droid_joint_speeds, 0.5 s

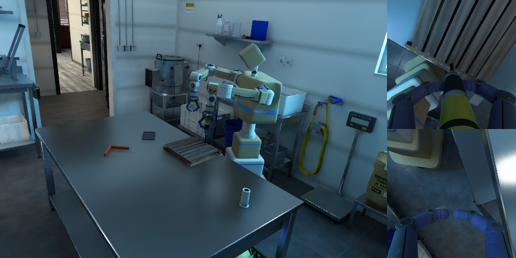R joints 100 45 -107 99 -79 4 138, 400 -333 122, 1 0 -100, 100 9 1, 6, tips 0 -12 130, 0 11 130. L joints 101 15 -100 105 -80 5 -27, 360 129 144, 3 -1 -100, 89 -45 3, 24, tips 0 23 129, 0 -18 128. Torso joints 485. Base. Camera 769 1984 894, -15 -92 -37, -99 14 7

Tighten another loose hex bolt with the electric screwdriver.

[0.02, 0.01, 0.01, 0.02, -0.02, 0.01, 0.01, 0.95, 0.000, 0.000, 0.000, 0.000, 0.000, 0.000, 0.19, 0.00, -0.10, 0.06, 0.11, 0.15, 0.15, 0.93, 0.000, 0.000, 0.000, 0.000, 0.000, 0.000, -0.008, 0.000, 0.000, 0.000]
